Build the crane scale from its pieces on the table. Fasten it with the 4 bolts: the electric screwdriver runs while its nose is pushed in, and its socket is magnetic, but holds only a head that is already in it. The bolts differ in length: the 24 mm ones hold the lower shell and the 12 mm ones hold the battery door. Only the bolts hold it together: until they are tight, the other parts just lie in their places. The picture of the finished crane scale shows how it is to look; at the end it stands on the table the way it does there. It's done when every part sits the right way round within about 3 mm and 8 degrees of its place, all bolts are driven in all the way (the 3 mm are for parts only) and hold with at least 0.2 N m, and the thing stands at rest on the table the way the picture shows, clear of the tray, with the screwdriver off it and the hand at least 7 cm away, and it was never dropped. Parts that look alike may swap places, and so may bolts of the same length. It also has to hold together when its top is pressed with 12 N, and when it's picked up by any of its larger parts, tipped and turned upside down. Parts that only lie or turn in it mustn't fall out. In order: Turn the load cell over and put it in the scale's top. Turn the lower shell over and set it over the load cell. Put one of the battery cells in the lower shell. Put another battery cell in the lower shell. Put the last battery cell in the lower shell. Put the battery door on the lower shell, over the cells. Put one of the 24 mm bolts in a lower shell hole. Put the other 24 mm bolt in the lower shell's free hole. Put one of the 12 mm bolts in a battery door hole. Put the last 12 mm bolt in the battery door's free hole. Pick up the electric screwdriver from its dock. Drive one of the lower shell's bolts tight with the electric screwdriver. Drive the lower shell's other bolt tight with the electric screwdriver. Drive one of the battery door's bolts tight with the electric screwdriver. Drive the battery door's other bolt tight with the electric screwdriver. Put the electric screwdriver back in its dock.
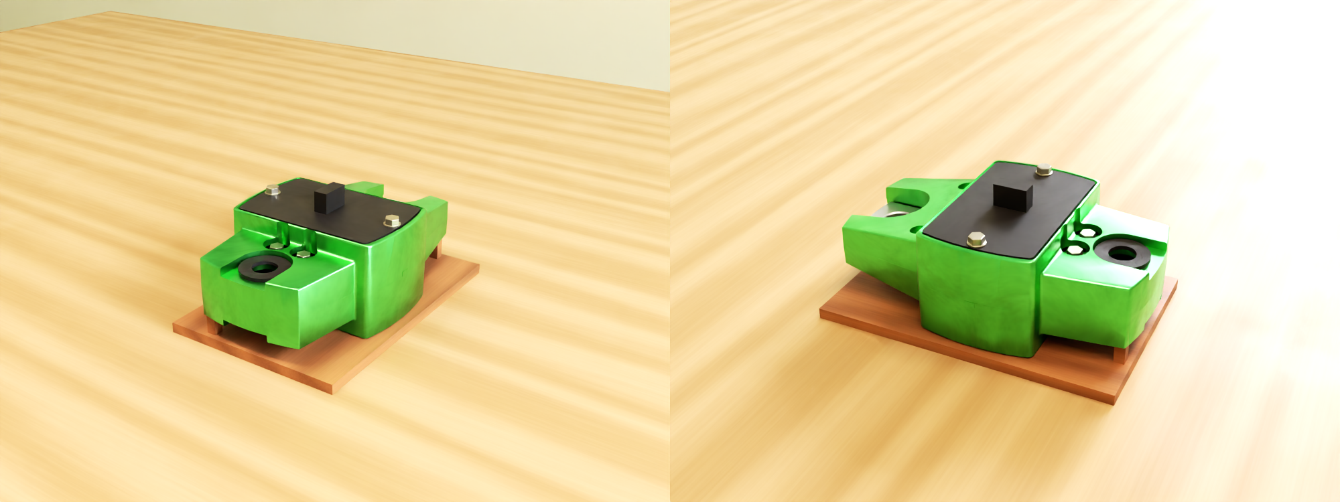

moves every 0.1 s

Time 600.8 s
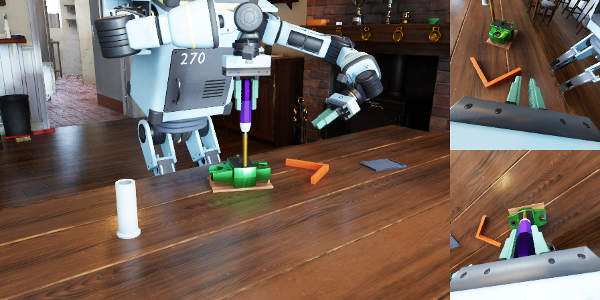C516 R511548510500600501403500477028e435504509 L569573571421556477472500596016e606520657

hold
hold
hold
hold
hold
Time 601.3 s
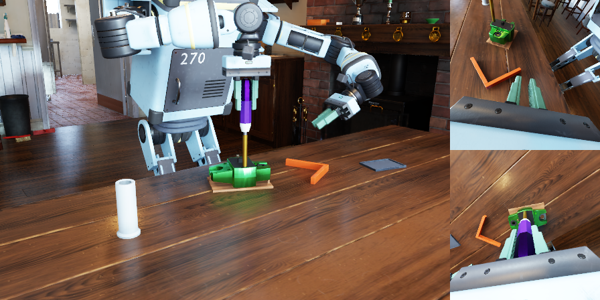C516 R511548510500600501403500477028e435504509 L569573571421556477472500596016e606520657

hold
hold
hold
hold
hold
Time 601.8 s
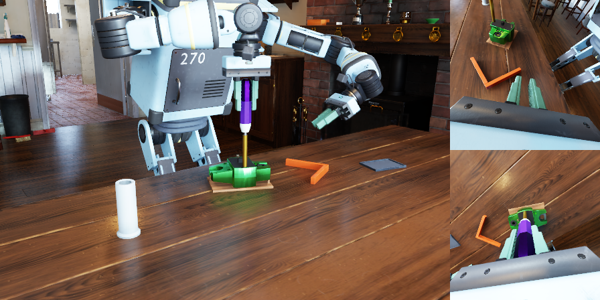C516 R511549510500600501403500477028e435504509 L569573571421556477472500596016e606520657

hold
hold
hold
hold
hold
